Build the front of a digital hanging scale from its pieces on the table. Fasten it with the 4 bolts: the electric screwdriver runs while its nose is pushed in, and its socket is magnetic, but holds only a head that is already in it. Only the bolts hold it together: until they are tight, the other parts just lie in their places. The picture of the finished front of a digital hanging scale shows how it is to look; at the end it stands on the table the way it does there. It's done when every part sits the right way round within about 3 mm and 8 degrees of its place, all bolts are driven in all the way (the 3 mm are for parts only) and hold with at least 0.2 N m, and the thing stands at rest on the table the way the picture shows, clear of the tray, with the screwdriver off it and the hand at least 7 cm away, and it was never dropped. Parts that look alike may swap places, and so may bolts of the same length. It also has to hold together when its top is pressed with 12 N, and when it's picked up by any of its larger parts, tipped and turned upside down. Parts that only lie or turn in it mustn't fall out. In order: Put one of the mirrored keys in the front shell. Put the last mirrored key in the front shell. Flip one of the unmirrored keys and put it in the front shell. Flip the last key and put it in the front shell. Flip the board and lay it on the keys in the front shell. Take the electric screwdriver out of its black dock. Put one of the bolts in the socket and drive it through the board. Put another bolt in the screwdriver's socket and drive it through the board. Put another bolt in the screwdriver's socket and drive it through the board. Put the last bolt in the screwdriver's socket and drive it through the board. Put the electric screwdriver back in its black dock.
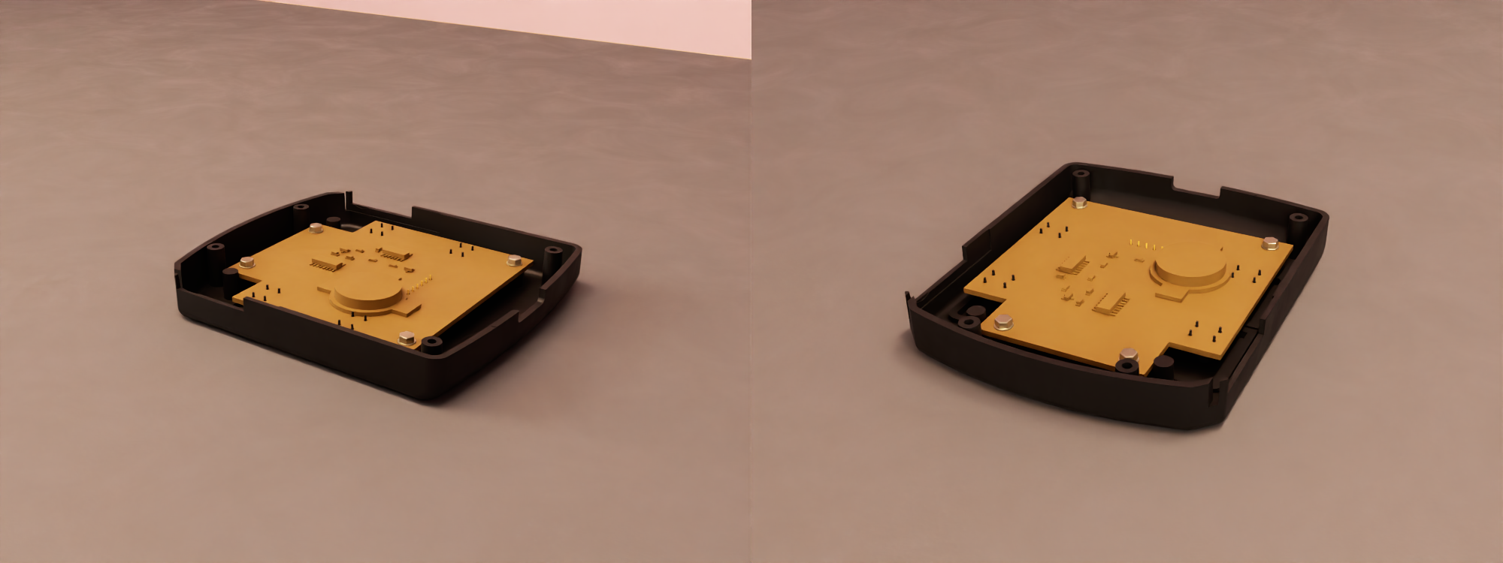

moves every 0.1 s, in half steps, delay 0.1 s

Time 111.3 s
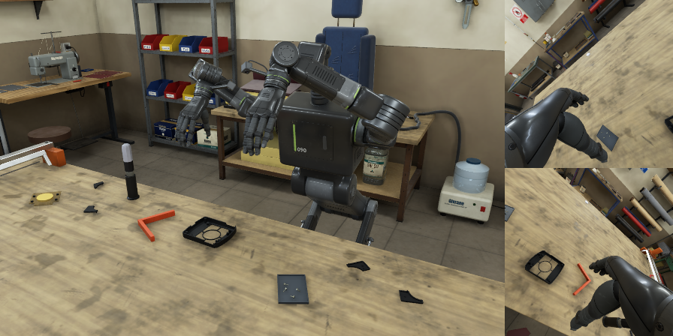C522 R452608589501600500450501414096t515488623i521606624m504606625r487607622l472604602e450573686 L502584504501600502551498586096t515512623i521394624m504394625r487393622l472396602e585573515

R504498500 L504498500
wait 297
Ri499500500m500495500r500499500
Ri497500500m500471496r500482501l500495503
Ri495500500m501447477r501452490l503467506
Rm502449460r502439461l507440489
Ri497500500m502471456r502458450l507444459
Rl502473455
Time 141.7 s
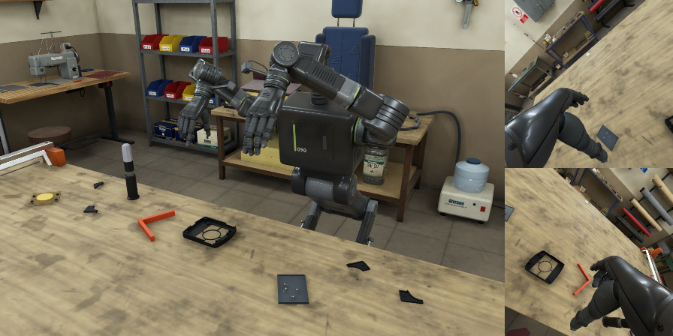C522 R452608589501600500450501414076t515488623i517604624m505553602r488555608l476566607e450573686 L502584504501600502551498586096t515512623i521394624m504394625r487393622l472396602e585573515

Rm500499490r501498482l501496474
Rm500499497
Rr500500498l501500498
Rr500500498
Rl500500498
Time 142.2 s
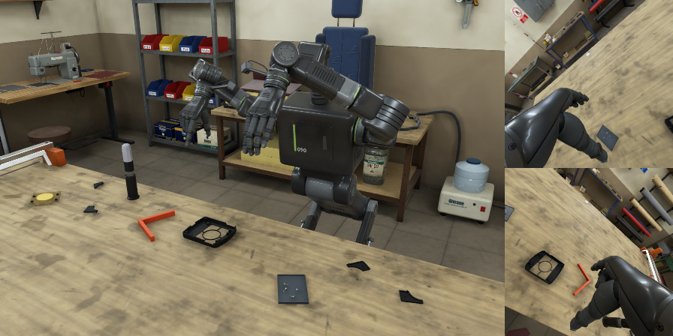C522 R452608589501600500450501414071t515488623i515605624m506543574r490540568l479539562e450573686 L502584504501600502551498586096t515512623i521394624m504394625r487393622l472396602e585573515

Rr500500498l500500498
Rl500500498
hold
R500496500
R498498500498500498500
R494498498494500494500
R490500495491500491500
R486500493489500487500 L502498502
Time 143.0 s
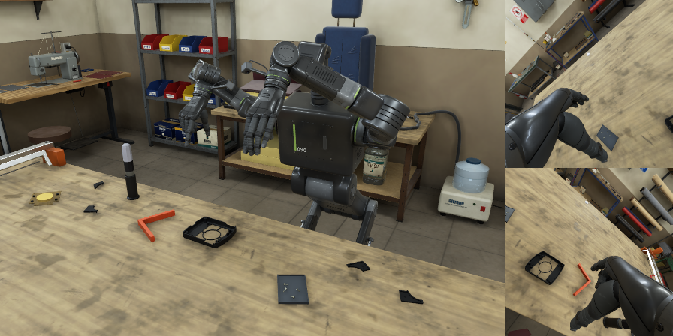C522 R451608588502600500450501414071t515488623i515605624m506543574r490540566l479539560e449575686 L502584504501600502551498586096t515512623i521394624m504394625r487393622l472396602e585573515

R483502491489500485500
R481504489487500481500
R479508483483500479500
R479514479482498477500
R480518473482496475500
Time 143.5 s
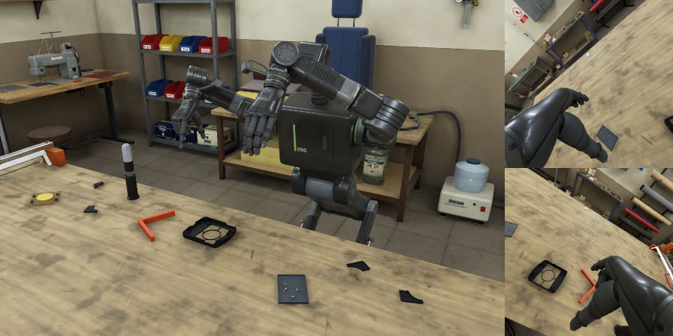C522 R447610585517598488450498414071t515488623i515605624m506543574r490540566l479539560e444588686 L502584504501600502551498586096t515512623i521394624m504394625r487393622l472396602e584573515

R482522465482494473500
R487526455482492471500e474594462
R496530446482490471500e475596450 Le498500500
R506532436482486471500
R517540425484484471500
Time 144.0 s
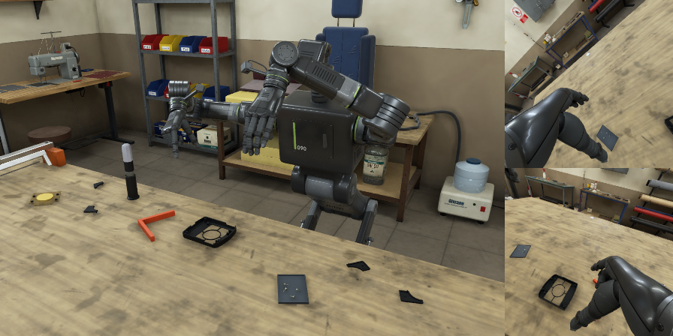C522 R443615576540588475454496411071t515488623i515605624m506543574r490540566l479539560e437611679 L502583504501600502551498586096t515512623i521394624m504394625r487393622l472396602e585571515

R528532414484480473500
R544532409484478475500
R561528404486474475500
R575528399487472479500
R588534392491468487500
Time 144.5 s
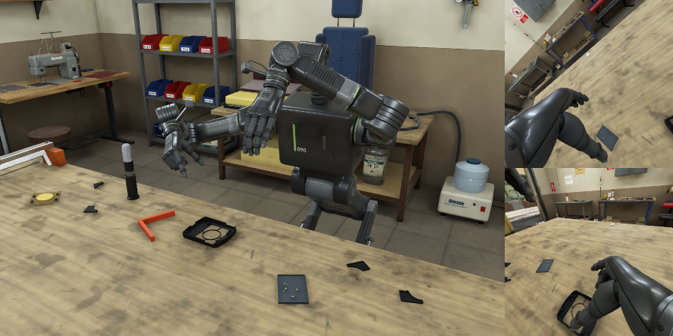C522 R449624558561575474467494406071t515488623i515605624m506543574r490540566l479539560e434633657 L502584504501600502551498586096t515512623i521394624m504394625r487393622l472396602e585573515

R597548392492464499500
R605564395493458514500
R613584401494454526500
R620592410494450536500
R624592422493450542500e546510387
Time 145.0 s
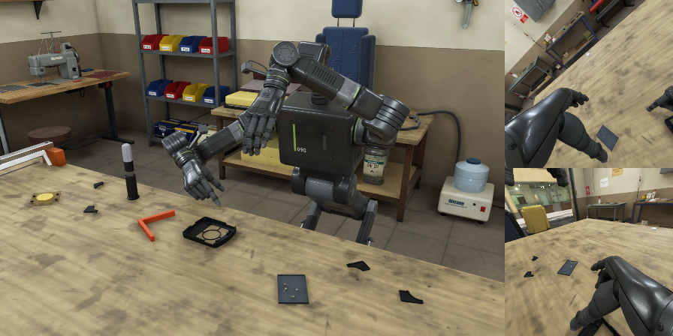C522 R474638530568573492501489401071t515488623i515605624m506543574r490540566l479539560e440645625 L502584504501600502551498586096t515512623i521394624m504394625r487393622l472396602e584573515

R621582436491450541500
R614572448491452541500
R605562459489454539500
R596554466489456537500e549486425
R582548475492460534500
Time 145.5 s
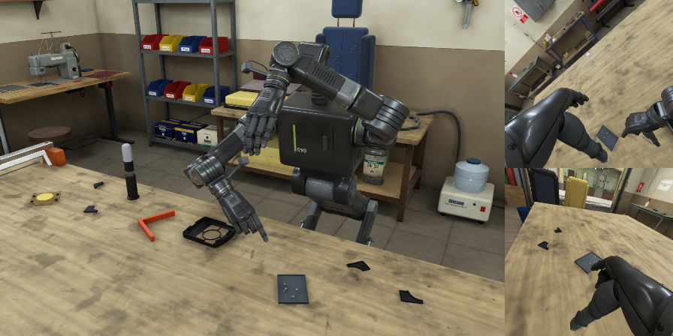C522 R501657514539591510545491411071t515488623i515605624m506543574r490540566l479539560e452646600 L502584504501600502551498586096t515512623i521394624m504394625r487393622l472396602e584573515

R569538481492466530500
R555530486492472524500
R543522489493478520500
R530514494495484514500
R518508499497490508500
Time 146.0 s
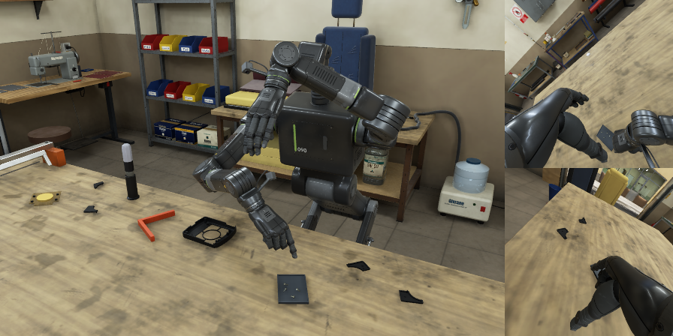C522 R516667509514598512569499428071t515488623i515605624m506543574r490540566l479539560e461643588 L502584503501600502551498586096t515512623i521394624m504394625r487393622l472396602e584573515

hold
R502498502
hold
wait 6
Rt500505501i500490501
Rt500511501i500485501
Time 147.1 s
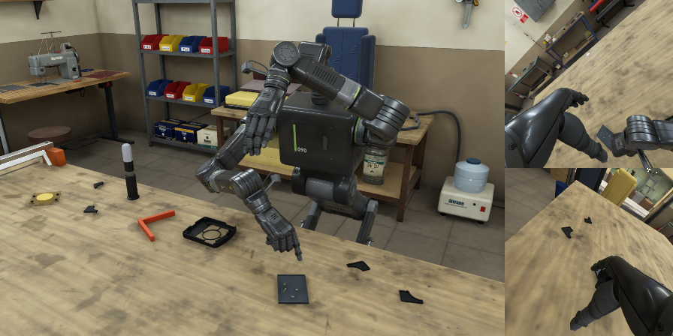C522 R518668509510599512572501431071t515488623i515605624m506543574r490540566l479539560e463643587 L502584503501600502551498586096t515512623i521394624m504394625r487393622l472396602e584573515

Rt500512501i500485496
Rt500511499i500487488
Rt500510493i501489484
Rt500512486i500497493
Rt501510488i500501500
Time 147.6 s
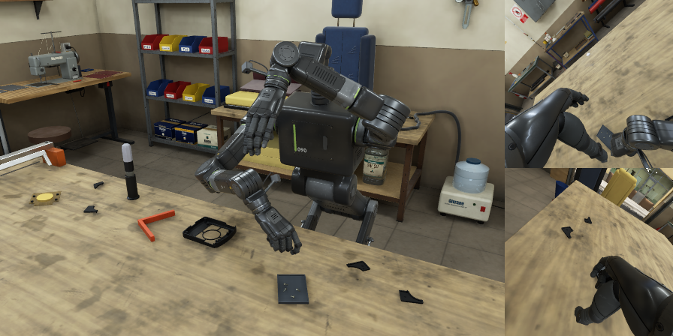C522 R518668509510599512572501431039t515507620i516579611m506543574r490540566l479539560e463643587 L502584503501600502551498586096t515512623i521394624m504394625r487393622l472396602e584573515

Rt500509500i501492497m500500499r500500499l500501498
Rt501515501i503482491m500500497r500500497l501500497
Rt501520499i503480489m500500497l501500497
Rt500493497i499508501m500500501r500500501l500500501
Rt499488495l500500502
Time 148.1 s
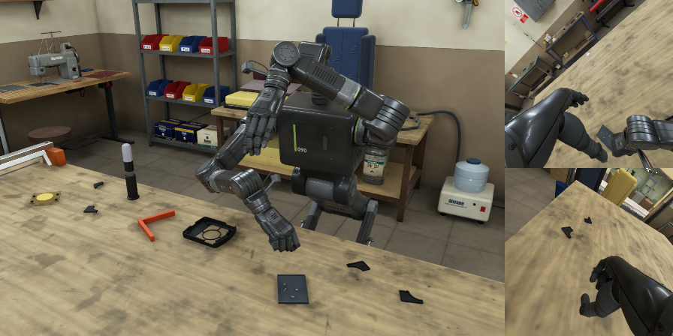C522 R518668509510599512572501431009t517529613i518563603m506543571r490540563l479539557e463643587 L502584503501600502551498586096t515512623i521394624m504394625r487393622l472396602e584573515

hold
Rt499496496
Rt500499498
hold
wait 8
B499502503
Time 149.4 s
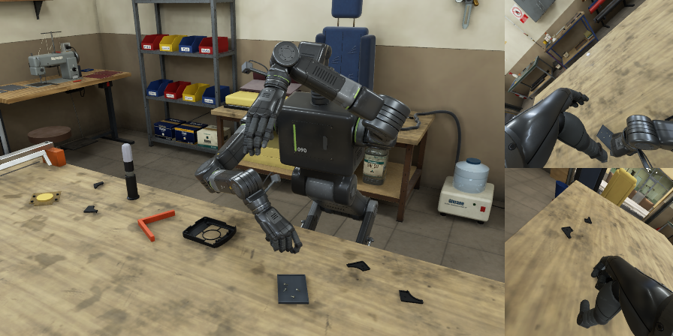C522 R518668509510599512572501431031t516515608i516579609m506543574r490540566l479539559e463643587 L502584503501600502551498586096t515512623i521394624m504394625r487393622l472396602e584573515

B497508515
B493517533
B489526551
B487531561
B487533563
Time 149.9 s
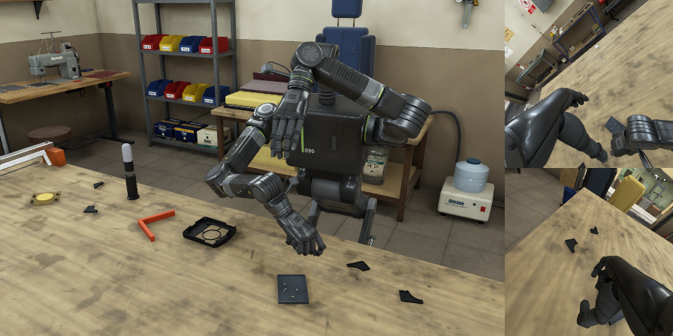C522 R538668504509599513579500438031t516515608i516579609m506543574r490540566l479539559e473643578 L523584497501600502542498591096t515512623i521394624m504394625r487393622l472396602e600573516

B488529556
B491521541
B495511523
hold
hold
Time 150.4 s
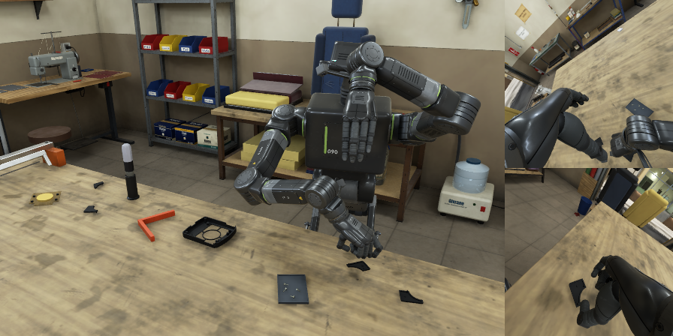C522 R570668500506599514587501451031t516515608i516579609m506543574r490540566l479539559e496643561 L556584490500600502528498596096t515512623i521394624m504394625r487393622l472396602e632573522

hold
hold
hold
hold
hold
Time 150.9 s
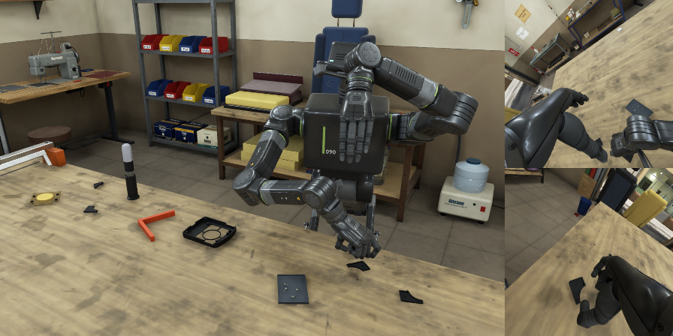C522 R569668499507599514587501451031t516515608i516579609m506543574r490540566l479539559e496643561 L555584490500600502528498596096t515512623i521394624m504394625r487393622l472396602e632573522

hold
hold
hold
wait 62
R500506502
R500516500
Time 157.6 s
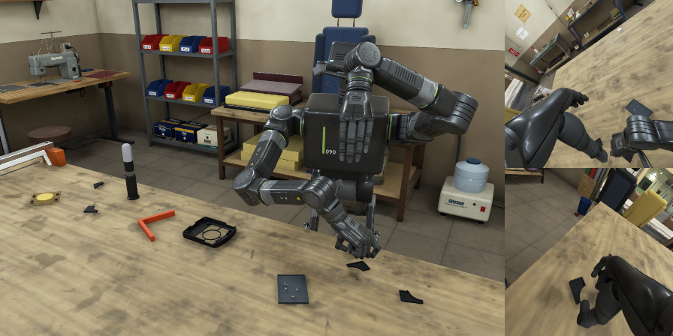C522 R569668499507599514587501451031t516515608i516579609m506543574r490540566l479539559e496643561 L555584490500600502528498596096t515512623i521394624m504394625r487393622l472396602e632573522

R502530500
R504536500
R504536500498502500500
R500530500
R500520502
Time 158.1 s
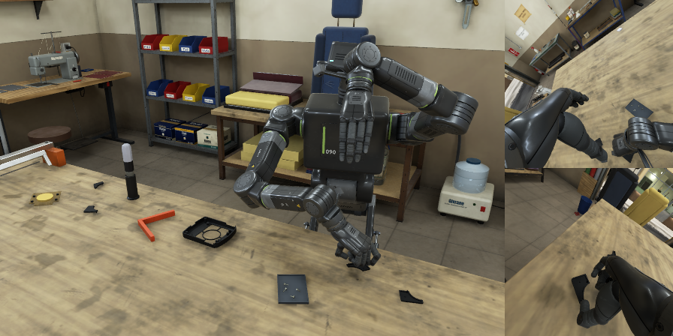C522 R569675499507599514587501450031t516515608i516579609m506543574r490540566l479539559e497646562 L555584490500600502528498596096t515512623i521394624m504394625r487393622l472396602e632573522

R500514502
hold
hold
R500498502
Rt500504498i500495499
hold
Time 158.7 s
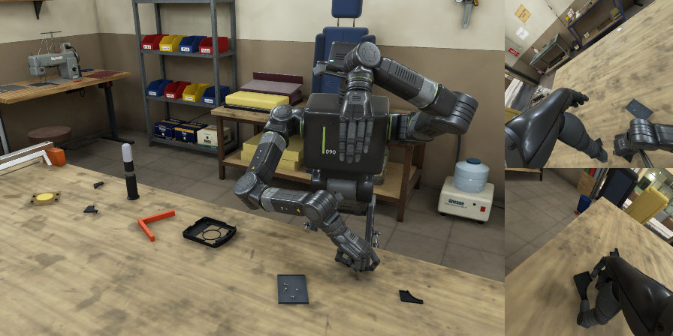C522 R569679499507599513587500450031t516515608i516579609m506543574r490540566l479539559e497648563 L555584490500600502528498596096t515512623i521394624m504394625r487393622l472396602e632573522

Rt501504499
Rt500501500
Rt500503500i500497499m500500499r500501499l500500499
Ri500496499m500500497r500500497l500500497
Rt501504499i501496499
Rm500500497r500500497l501501497
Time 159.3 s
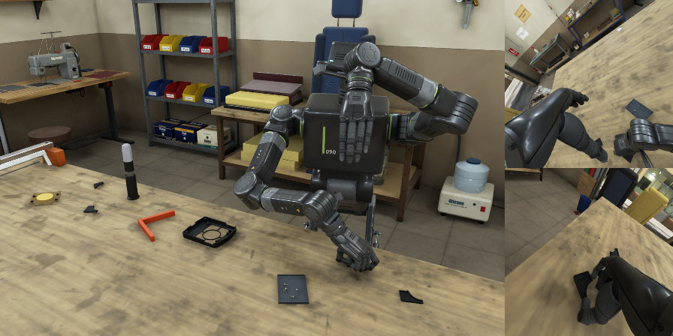C522 R569678499507599513587500450024t516519607i516574607m506543573r490540564l479539558e497648563 L555584490500600502528498596096t515512623i521394624m504394625r487393622l472396602e632573522

Rt500504499m500500497r500500497
Rt500505499i500496499m500500497r500500497l501501498
Rm500500497r500500497l500500498
Rm500500497l500500498
Rm500500497r500501498l500500498
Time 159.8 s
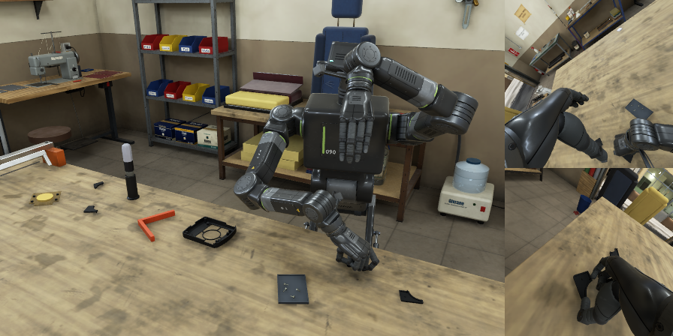C522 R569678499507599513587500450024t516519607i516574607m506543568r490540560l479540554e497648563 L555584490500600502528498596096t515512623i521394624m504394625r487393622l472396602e632573521

Rm500500497r500501498l500501498
Rm500501498
Rm500501498r499501499l500501499
Rm500501499l500501499
Rr500501499
Rr500501499
Rr500502499
hold
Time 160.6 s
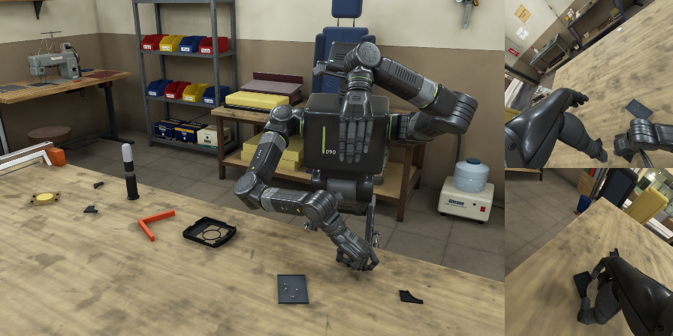C522 R569678499507599513587500450025t516519607i516574607m506545563r490543556l478542551e497648563 L555584490500600502528498596096t515512623i521394624m504394625r487393622l472396602e632573521

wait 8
R500492502
R500486502
R498474504500502500500
R496464506500506500500i501495499
R489456507500512502500
R481454509500518502500
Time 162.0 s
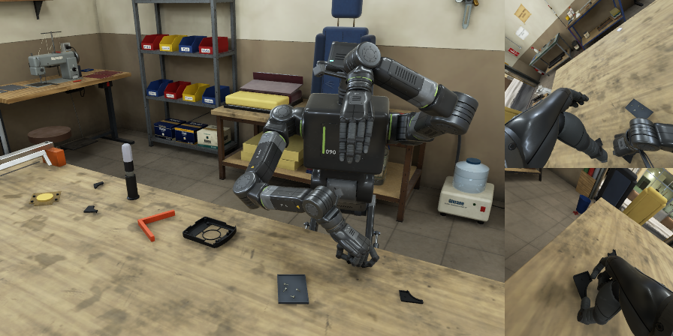C522 R569675499507599513586500449025t516519607i516574608m506545563r490543556l478542551e496647563 L555584490500600502528498596096t515512623i521394624m504394625r487393622l472396602e632573522

R471460512500524500500
R463468516500528500500
R457478517500530500500
R455482517500530500500
R453484517500530500500
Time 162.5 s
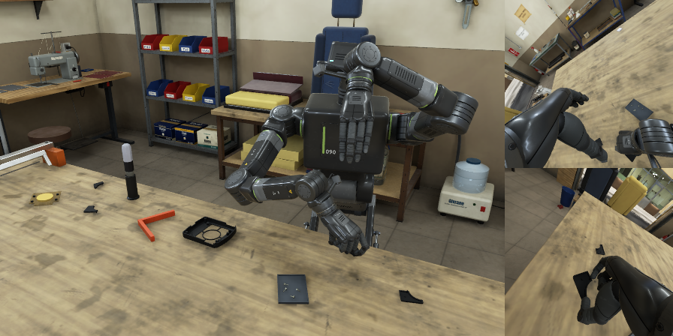C522 R562666502509599511574501433025t516519607i517574608m506545563r490543556l478542551e488645566 L555584490500600502528498596096t515512623i521394624m504394625r487393622l472396602e632573521

R451486519500530502500
R450488521500530502500
R452492521500530502500
R452490521498530502500
R453490519500530502500
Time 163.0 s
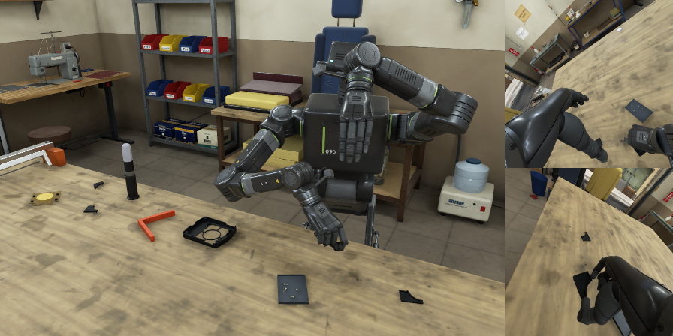C522 R550664506511599508554501416025t516519607i517574608m506545563r490543556l478542551e479646574 L555584490500600502528498596096t515512623i521394624m504394625r487393622l472396602e632573521

R453490519500530500500e466494530
R455490519500528500500
R452490521500530502500
R452492521500530502500
R453494519500530502500
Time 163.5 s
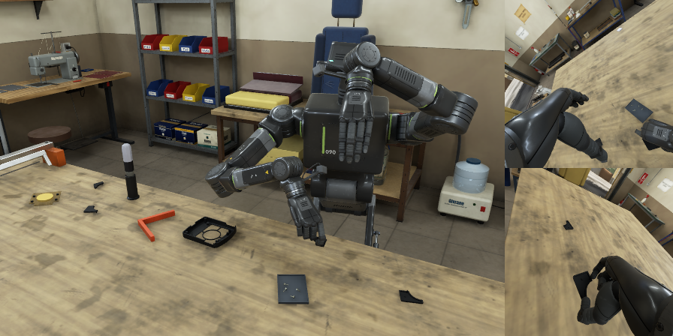C522 R538662511512599504532500405025t516519607i517574608m506545563r490543556l478542551e472645581 L555584490500600502528498596096t515512623i521394624m504394625r487393622l472396602e632573521

R451496519500530502500
R451496519500530502500
R453496519500530502500
R453496519500530502500
R453496519502530502500
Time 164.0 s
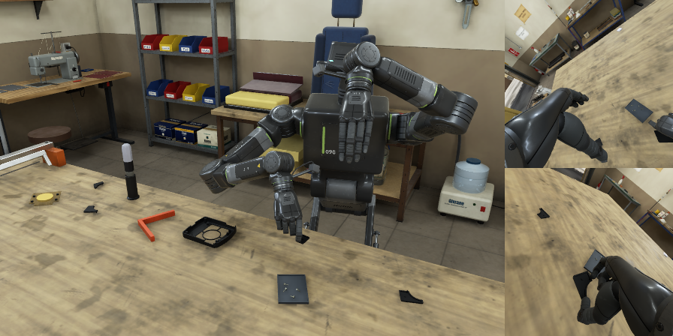C522 R526661515512599501507500400025t516519607i517574608m506545563r490543556l478542551e466645588 L555584490500600502528498596096t515512623i521394624m504394625r487393622l472396602e632573521

R451496519502530502500
R451496517500530502500
R453496519500530502500
R454498521500530500500
R453498519500530500500
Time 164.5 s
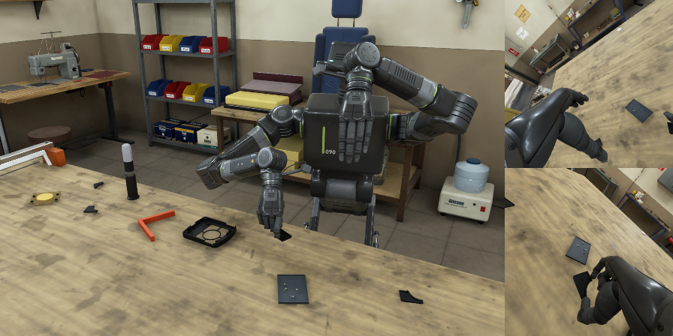C522 R514661519511599498482500402025t516519607i517574608m506545563r490543556l478542551e462644595 L555584490500600502528498596096t515512623i521394624m504394625r487393622l472396602e632573521

R451500519500530502500
R451500519502530502500
R452498521502530502500
R452498521502530502500e484488523
R452500521500530502500
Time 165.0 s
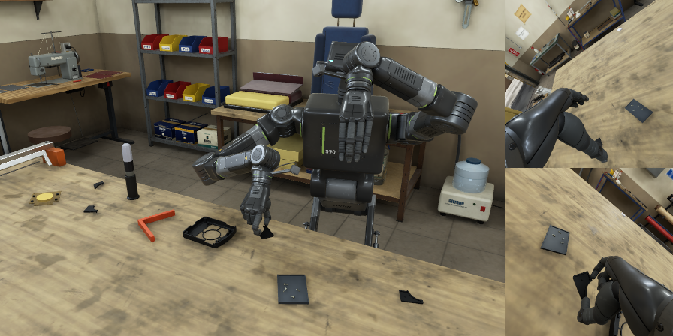C522 R502661524510599496458500409025t516519607i517574608m506545563r490543556l478542551e459643601 L555584490500600502528498596096t515512623i521394624m504394625r487393622l472396602e632573521

R452502521500532502500
R457502519500530500500
R455502519502530502500
R455500517502530502500
R453502517502530502500
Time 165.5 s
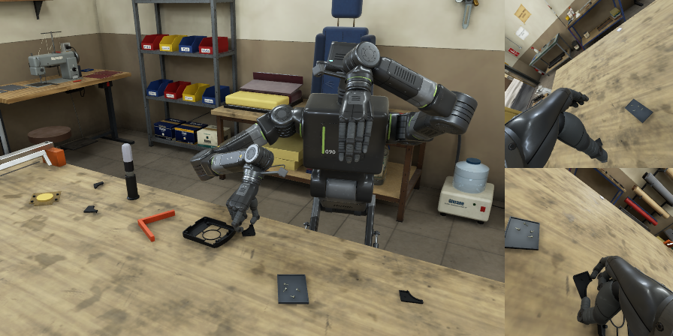C522 R491662529508600494436500423025t516519607i517574608m506545563r490543556l478542551e456641607 L554584490500600502528498596096t515512623i521394624m504394625r487393622l472396602e632573521

R455504517500530502500
R453506517500530502500
R453506517502530500500
R453506519502532500500
R455506519502532500500
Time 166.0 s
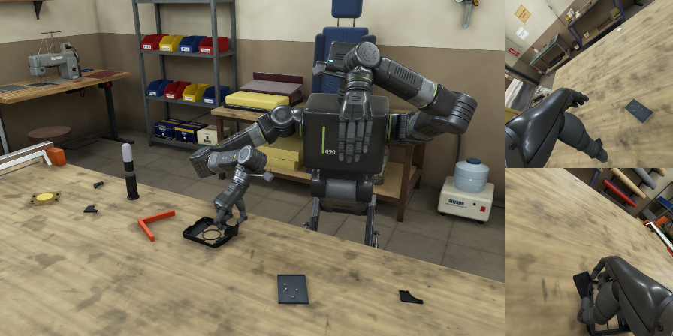C522 R479663533505600493419500441025t516519607i517574608m506545563r490543556l478542551e454640611 L555584490500600502528498596096t515512623i521394624m504394625r487393622l472396602e632573521

R454508521500532502500
R454508523500530502500e493490518
R456514523502530502500
R461516519502528502500
R467518514502526500500
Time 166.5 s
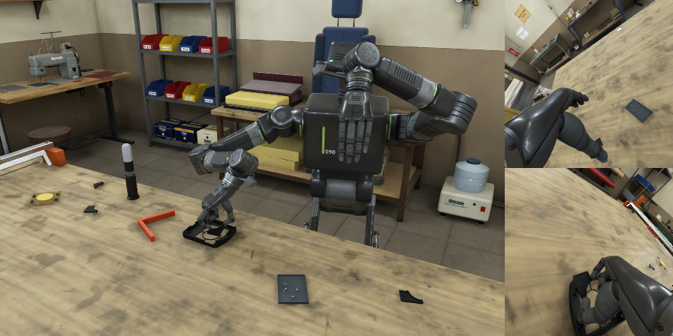C522 R468666538503600493407500464025t516519607i517574608m506545563r490543556l478542551e453639616 L555584490500600502528498596096t515512623i521394624m504394625r487393622l472396602e632573521

R473518510500522500500
R483514507500518500500
R492510503500512502500
hold
hold
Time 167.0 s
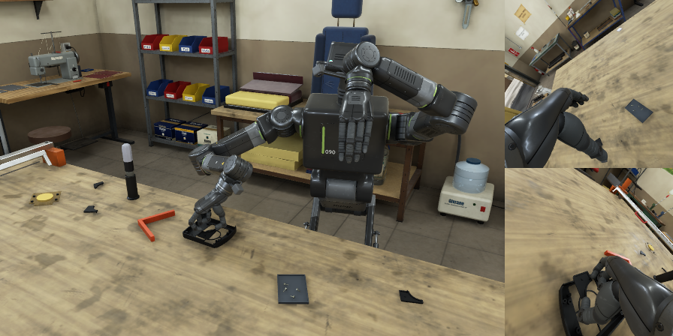C522 R462670540502600493402500480025t516519607i517574608m506545563r490543556l478542551e453640617 L554584490500600502528498596096t515512623i521394624m504394625r487393622l472396602e632573521

hold
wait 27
Rt500505498
hold
hold
hold
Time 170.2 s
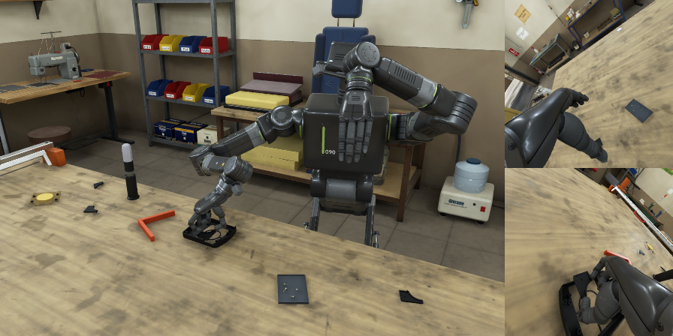C522 R462670540501600493402500481024t516520606i517574608m506545563r490543556l478542551e454640616 L555584490500600502528498596096t515512623i521394624m504394625r487393622l472396602e632573521

Rt500504499
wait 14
R504498502t501506499i501493498
R507500509498500500500t501510497i502489496m500500501r500499501l500500501
R511504515494502500500t501513496i502487495
R515512517494502500500i502486495
R515520515494502498500t501512497i502487496m500500499r500501499l501500500
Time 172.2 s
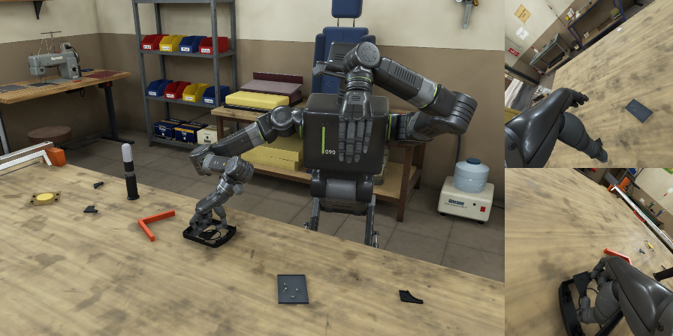C522 R463671541501600491402500482024t516520607i517574608m506545564r490542557l478542552e453640618 L555584490500600502528498596096t515512623i521394624m504394625r487393622l472396602e632573521

R511522509t501511497i502489496
R506520504498502500500t500507498i501492498
R502516502t500502499i500498499m500500501r500499500l499500500
R502512502t500499500i499501500r500499501
Rt500498500i500502500
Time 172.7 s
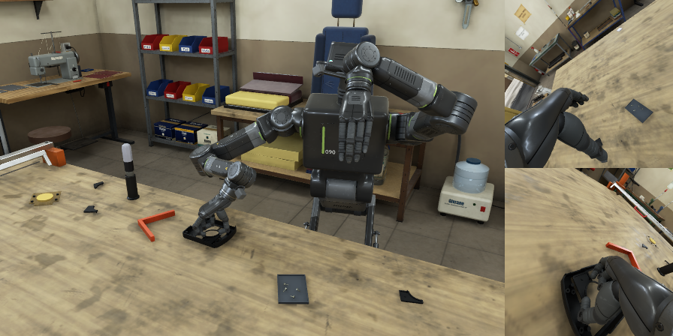C522 R464677543502599489401500483024t516520607i517574608m506545563r490543556l478542551e454642621 L555584490500600502528498596096t515512623i521394624m504394625r487393622l472396602e632573521

Rt500497500i500503500
Rm500499504r500498502l501500501
R502492500i500501499m500499507r500497504l502497503
R504482500m500499507r500499506l502497504
R506472500500498500500t499496504i499504503m500500505r500500505l501499505
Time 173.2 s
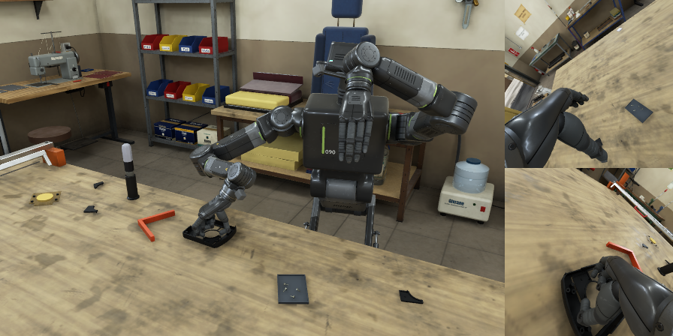C522 R464677543502599489401500483028t516517607i516577608m506544569r490540560l479540553e454642621 L555584490500600502528498596096t515512623i521394624m504394625r487393622l472396602e632573521

R512470499502498496500t499491511i499510512m500500503l500500504
R518472495506496494500t499488515i499510516m500500502r500500502
R527478492509496491500t500491512r500500502l500500502e504498468
R531480490511496491500t502495506i500504505m500500501e502492464
R531480490513496489500t502498503e501484462
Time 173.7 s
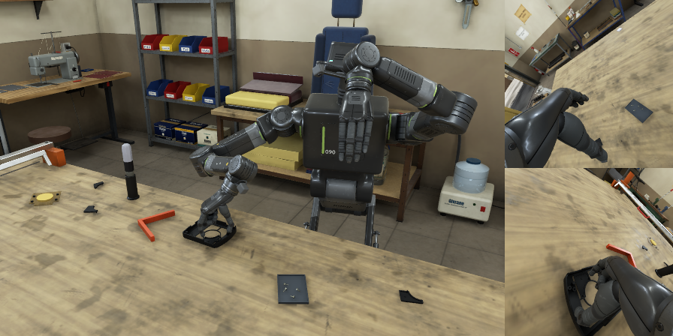C522 R468671542506600493402505481047t515504623i515589624m506543574r490540565l479539559e454642617 L555584490500600502528498596096t515512623i521394624m504394625r487393622l472396602e632573521

R531482490513496489500t502499501r500500501e496476464
R527490492511496491500e496476472
R522500496507498492500t498499500
R514512499e498492494
R508520503
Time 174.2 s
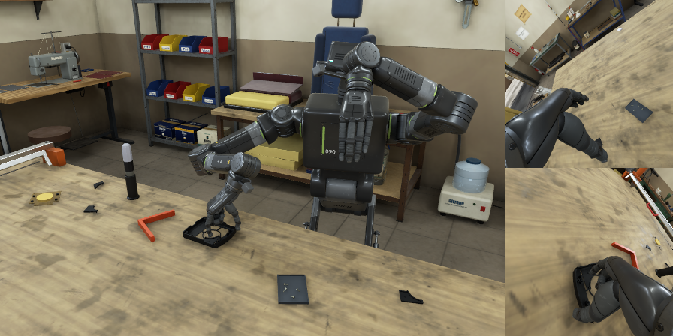C522 R474669540514599501403514479050t516502625i515591625m506543574r490540566l479539559e454637610 L555584490500600502528498596096t515512623i521394624m504394625r487393622l472396602e632573521

R502518504e494490506
R502514504
hold
hold
R502498500
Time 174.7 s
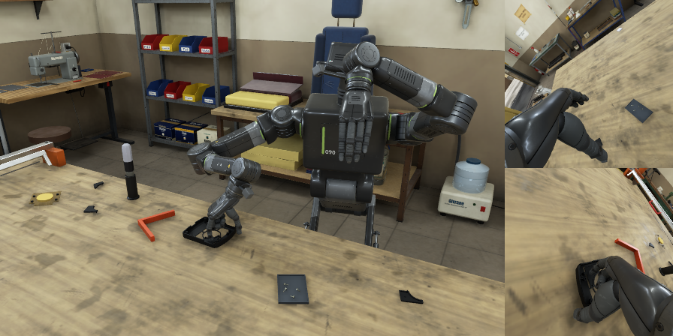C522 R474673540514599502403514479050t515502625i515591625m506543574r490540566l479539559e453636610 L555584490500600502528498596096t515512623i521394624m504394625r487393622l472396602e632573521

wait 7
R502500502
R502502502
R502504500
R502506498
R502506496
R502506496
R504504494
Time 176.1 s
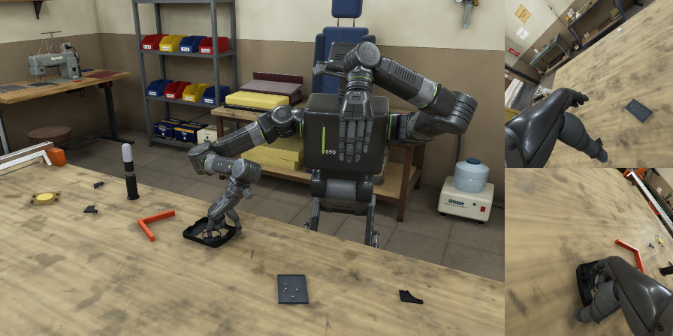C522 R474673540514599501403513479050t515502625i514591625m506543574r490540566l479539559e453637610 L555584490500600502528498596096t515512623i521394624m504394625r487393622l472396602e631573521

R505502492
R505502492
R503502492i502500501
R504502494
R504502494
